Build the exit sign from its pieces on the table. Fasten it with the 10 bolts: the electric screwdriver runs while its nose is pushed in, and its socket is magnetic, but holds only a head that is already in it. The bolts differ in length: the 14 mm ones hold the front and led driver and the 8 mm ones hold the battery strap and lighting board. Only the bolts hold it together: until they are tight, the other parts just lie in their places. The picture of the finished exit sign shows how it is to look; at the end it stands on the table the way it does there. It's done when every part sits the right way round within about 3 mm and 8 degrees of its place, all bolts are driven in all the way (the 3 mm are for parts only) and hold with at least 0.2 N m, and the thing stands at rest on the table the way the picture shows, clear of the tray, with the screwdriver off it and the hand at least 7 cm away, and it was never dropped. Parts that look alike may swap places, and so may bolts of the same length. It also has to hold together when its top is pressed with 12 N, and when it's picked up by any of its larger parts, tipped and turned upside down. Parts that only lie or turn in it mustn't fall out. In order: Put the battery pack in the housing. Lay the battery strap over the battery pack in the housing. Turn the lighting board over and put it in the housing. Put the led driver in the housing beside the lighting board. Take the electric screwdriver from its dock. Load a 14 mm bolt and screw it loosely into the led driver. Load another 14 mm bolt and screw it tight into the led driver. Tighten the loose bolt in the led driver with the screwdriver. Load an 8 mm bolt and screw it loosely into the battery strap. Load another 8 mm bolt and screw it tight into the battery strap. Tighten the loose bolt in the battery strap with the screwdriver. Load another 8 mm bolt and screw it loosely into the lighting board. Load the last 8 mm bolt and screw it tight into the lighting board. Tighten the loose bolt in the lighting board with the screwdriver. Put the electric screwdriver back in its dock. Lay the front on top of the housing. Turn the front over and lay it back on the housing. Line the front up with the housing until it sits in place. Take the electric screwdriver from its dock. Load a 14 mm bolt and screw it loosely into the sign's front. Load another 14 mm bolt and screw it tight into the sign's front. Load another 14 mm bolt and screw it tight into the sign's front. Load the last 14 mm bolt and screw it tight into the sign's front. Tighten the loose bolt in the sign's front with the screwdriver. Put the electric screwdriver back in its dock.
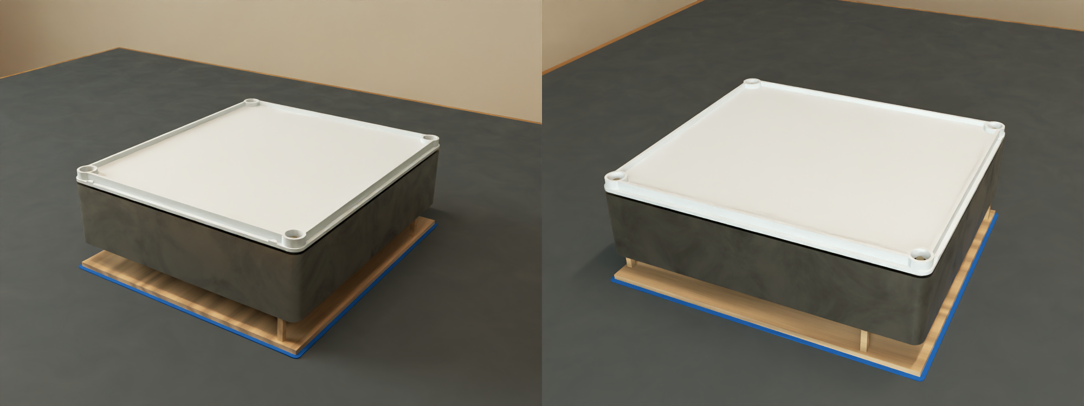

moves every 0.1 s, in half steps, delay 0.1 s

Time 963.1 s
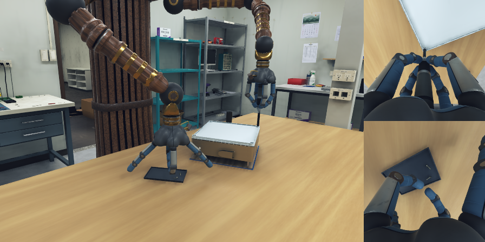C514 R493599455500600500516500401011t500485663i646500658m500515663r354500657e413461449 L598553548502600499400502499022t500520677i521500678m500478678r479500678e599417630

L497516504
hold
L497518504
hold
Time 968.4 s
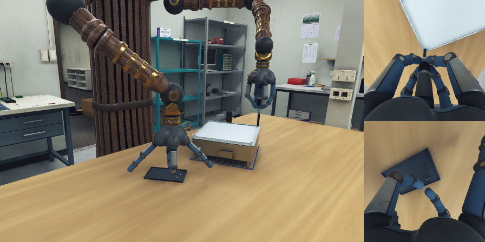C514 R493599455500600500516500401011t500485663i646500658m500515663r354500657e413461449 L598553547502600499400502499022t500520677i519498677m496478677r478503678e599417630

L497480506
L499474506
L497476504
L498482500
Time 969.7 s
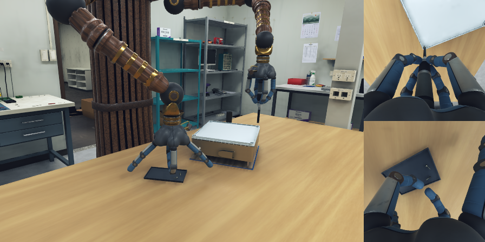C514 R493599455500600500516500401011t500485663i646500658m500515663r354500657e413461449 L598548548502600500400502499022t500520677i520498678m497478677r478502678e599413631

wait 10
Lm502534476
hold
hold
hold
hold
Li466501475
hold
hold
hold
hold
hold
Lr536499475
hold
hold
hold
hold
Lm501534476
hold
hold
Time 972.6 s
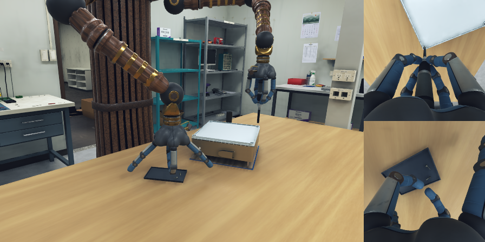C514 R493599455500600500516500401011t500485663i646500658m500515663r354500657e413461449 L598548548502600500400502499022t500520677i519498677m496478677r478503678e599413631

Lm502534476
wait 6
R502500502
R506504501500502500500
R512514502500504500500
R518522504500504500500
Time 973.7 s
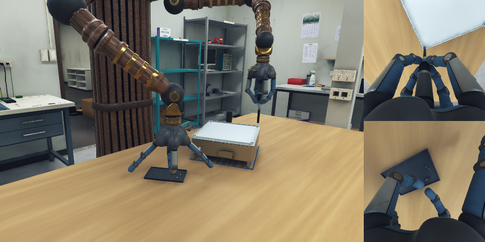C514 R494600455500600500515500401011t500485663i646500658m500515663r354500657e414462449 L598548548502600500400502499022t500520677i519498677m496478677r478503678e599413631

R520522505500504500500
R516518502498504500500
R510514501e523512509
R504508501
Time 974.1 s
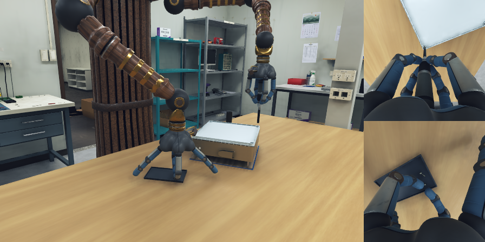C514 R498605456499600500512500401011t500485663i646500658m500515663r354500657e418467452 L598548548502600500400502499022t500520677i519498677m496478677r478503678e599413631

R500504500
R498502502
hold
Rt500504500m500496500
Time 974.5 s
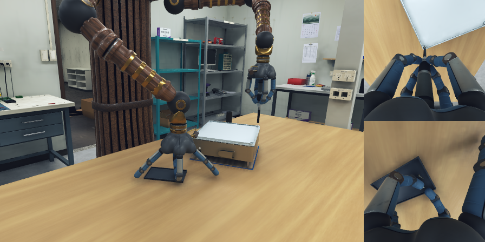C514 R499607456499600499512500401011t500485663i646500658m500515663r354500657e420467452 L598548548502600500400502499022t500520677i519498677m496478677r478503678e599413631

Rt500505500m500495500
Rt500505500
Rt500505500m500495500
Rt500505500m500495500
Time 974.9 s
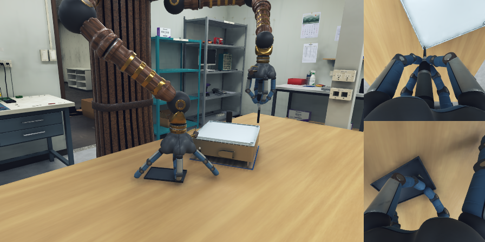C514 R499607456499600499512500401001t500490663i646500658m500511663r354500657e420467452 L598548548502600500400502499022t500520677i519498677m496478677r478503678e599413631

Rt500501499i499500501m500498499r501500501
Rt500501497i494500505m500497496r506500505
R498498500i492500506r508500506
R498494502i492500506r508500506
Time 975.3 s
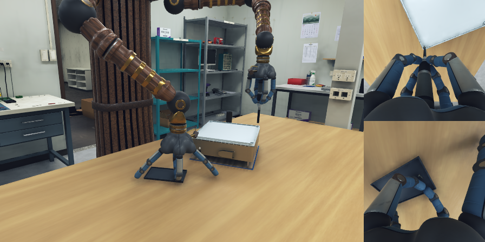C514 R499607456499600499512500401000t500490663i643500660m500510663r357500660e420467452 L598548548502600500400502499022t500520677i519498677m496478677r478503678e599413631

R498486502t500502499i493500505m500497498r507500505
R496484501
R496486499i495500504r504500503
R498490500i496500503r504500503
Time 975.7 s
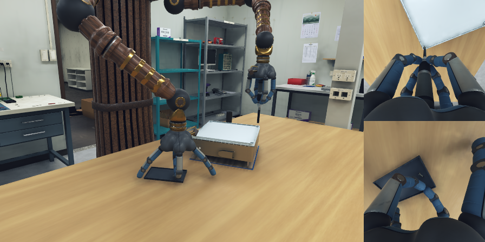C514 R498604456500600499512499401000t500490663i635500666m500510663r365500666e419466452 L598548548502600500400502499022t500520677i519498677m496478677r478503678e599413631

R500494500r504500503
hold
Ri499500501
hold
hold
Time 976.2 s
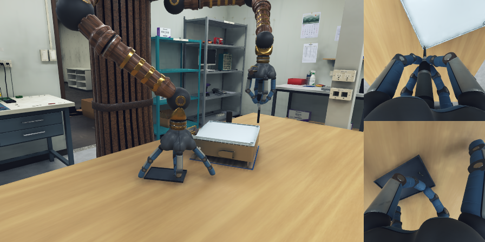C514 R499603455499600499512500401000t500490663i631500669m500510663r369500669e419465451 L598548548502600500400502499022t500520677i519498677m496478677r478503678e599413631

hold
R498498502 Li466501475
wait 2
R498498502
R497500510
R496504518
R493508521
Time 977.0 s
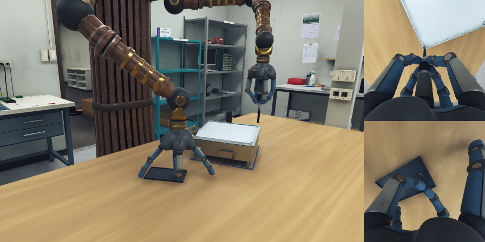C514 R498604457499600500512500401000t500490663i631500669m500510663r369500669e418465451 L598548548502600500400502499022t500520677i519498677m496478677r478503678e599413631

R493510519e509508505
R496512514
R499512508
R499508504
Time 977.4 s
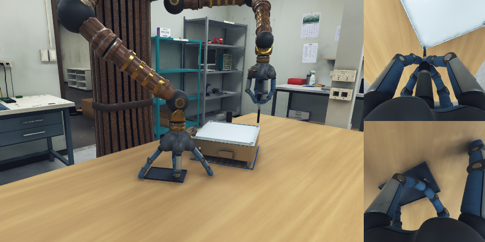C514 R498606460499600499512499401000t500490663i631500669m500510663r369500669e419467452 L598548548502600500400502499022t500520677i519498677m496478677r478503678e599413631

R498504502
R498504502
hold
hold
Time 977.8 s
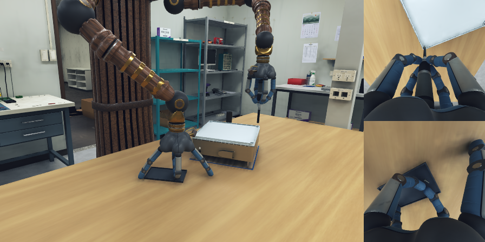C514 R498607460500600499512499401000t500491663i631500669m500510663r369500669e419468453 L598548548502600500400502499022t500520677i519498677m496478677r478503678e599413631

hold
hold
Rt500501499m500498498
Rt500501500m500499500
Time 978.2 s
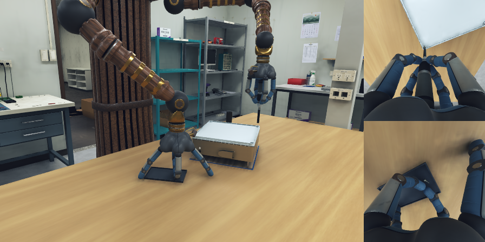C514 R498607460500600499512499401000t500491663i631500669m500510663r369500669e419468453 L598548548502600500400502499022t500520677i519498677m496478677r478503678e599413631

Rt500499500m500501500
Rt500498500m500502500
Rt500497500m500503500
Rt500497500m500503500
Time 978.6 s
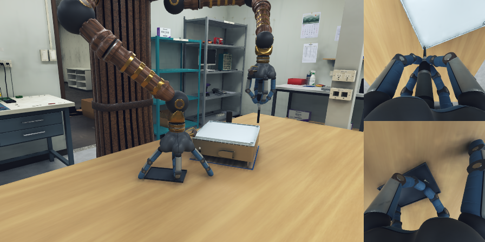C514 R498607460500600499512499401002t500489663i631500669m500511663r369500669e419468453 L598548548502600500400502499022t500520677i519498677m496478677r478503678e599413631

Rt500497500m500503500
hold
Rm500502500
Rt500499500
hold
R498502502
R498498502
R496490501
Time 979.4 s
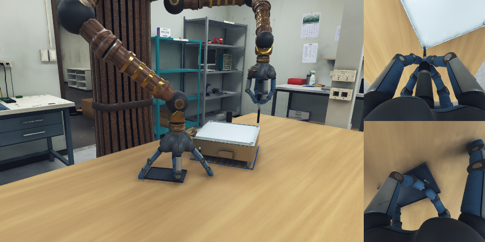C514 R498607460500600499512499401010t500485663i631500669m500515662r369500669e419468453 L598548548502600500400502499022t500520677i519498677m496478677r478503678e599413631

R494480501t500502500i514500489m500498500r485500489
R486472500t500503498i513500490m500496498r486500490
R478470499t500506496i505500496m500491494r495500496e485478488
R476476499t500508494i492500506m500488491r505500504
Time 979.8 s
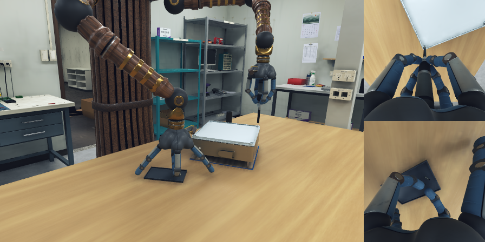C514 R496603460500600499512499401007t500487662i641500662m500514662r358500661e416465451 L598548548502600500400502499022t500520677i519498677m496478677r478503678e599413631

R480484499502502500500t500506496i492500506m500491494r508500506
R488492500t500496504i507500494m500505505r494500495
hold
R498500502
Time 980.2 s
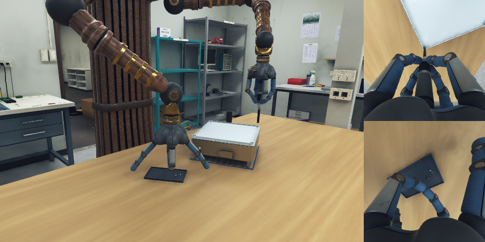C514 R492600460500600500511500401000t500491660i637500665m500507658r362500664e413462449 L598548548502600500400502499022t500520677i519498677m496478677r478503678e599413631

hold
hold
hold
hold
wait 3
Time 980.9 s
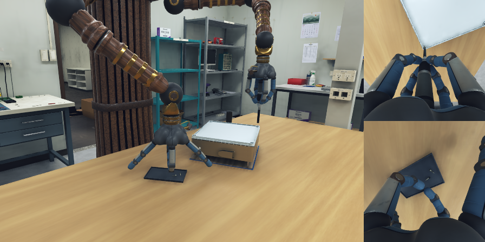C514 R492600460500600500511500401006t500487663i646500657m500512663r354500658e413462449 L598548548502600500400502499022t500520677i519498677m496478677r478503678e599413631

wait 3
R502504500
R504510501
R508516501500502500500
R512520502498504500500
R510522503
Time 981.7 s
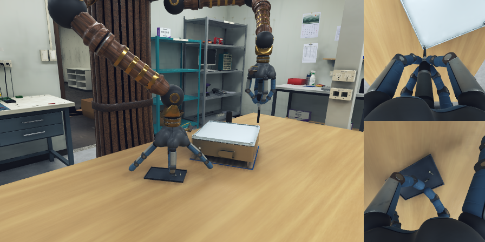C514 R493602460499600500511500401006t500487663i646500657m500512663r354500658e414464450 L598548548502600500400502499022t500520677i519498677m496478677r478503678e599413631

R507520505500502500500e521516511
R504514503
R500508502
R498506502
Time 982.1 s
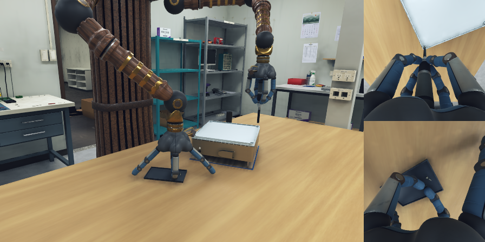C514 R496607460499600500509500400006t500487663i646500657m500512663r354500658e417467452 L598548548502600500400502499022t500520677i519498677m496478677r478503678e599413631

hold
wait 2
Rm500501501
hold
hold
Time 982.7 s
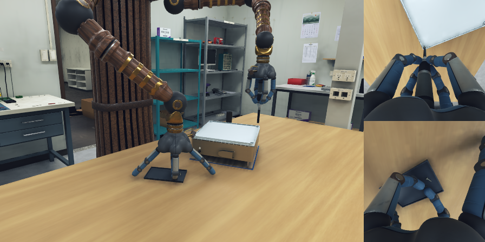C514 R496607460499600500509500400005t500488662i646500657m500512662r354500658e417468452 L598548548502600500400502499022t500520677i519498677m496478677r478503678e599413631

R496502501
R494502499t500500501e493514507
Rt500504501m500496501
R494502499
Rt500505500m499496500
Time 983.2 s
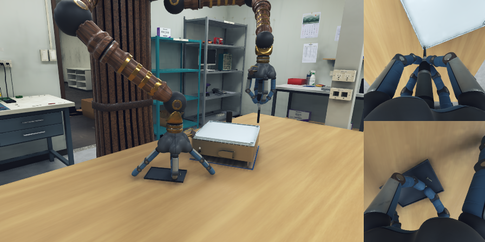C514 R495607460499600500509500400000t500490662i646500657m500510662r354500658e416469453 L598548548502600500400502499022t500520677i519498677m496478677r478503678e599413631

Rt500500499m500499499
R496500499t500501499i495500504m500498498r503500502
R496498499i494500505r505500504
R498492500i493500506r507500506 Lt501477485
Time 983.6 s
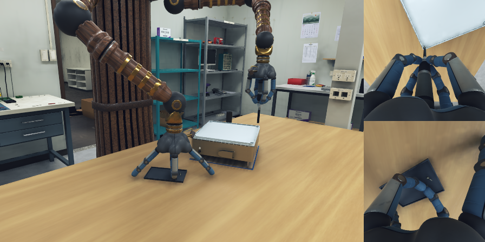C514 R495607460499600500509500400000t500492662i644500659m501508662r356500660e416469453 L598548548502600500400502499022t500520677i519498677m496478677r478503678e599413631

R498486500i494500505r508500506 Lt501477485
R498482502i493500505r508500506 Lt501477485
R497484504i493500505 Lt501477485
R498490502i494500504r505500503 Lt501477485
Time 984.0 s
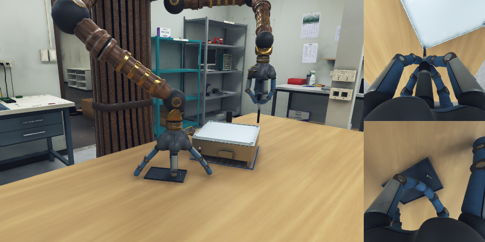C514 R495605460499600500509500400000t500492662i635500666m500508662r365500666e415468452 L598548548502600500400502499022t500520677i519498677m496478677r478503678e599413631

Lt501477485
Lt501477485
Lt501477485
Lt501477485
Lt501477485
Lt501477485
Lt501477485
Lt501477485
Lt501477485
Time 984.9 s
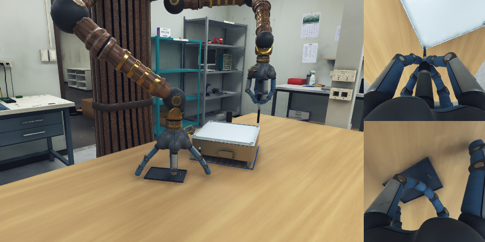C514 R495604460499600500509500400000t500492662i631500669m500508662r370500669e414467452 L598548548502600500400502499022t500520677i519498677m496478677r478503678e599413631

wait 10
R500496502
R499490504
R501476504
R502458502500500498500 L496496501
R500436502501498496500e482462482 L484494496499494504500
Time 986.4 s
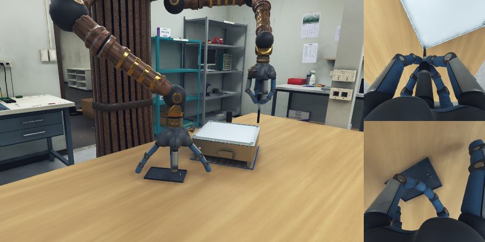C514 R495601460499600500509500400000t500492662i631500669m500508662r370500669e414466451 L598548548502600500400502499022t500520677i519498677m496478677r478503678e599413631

R497420506503496492500 L469490490499488508500
R496426514506490485500e450460483 L446484483496478512500
R495442520511484477500 L424478476496470518500
R494458528514480472500 L407476472495464522500
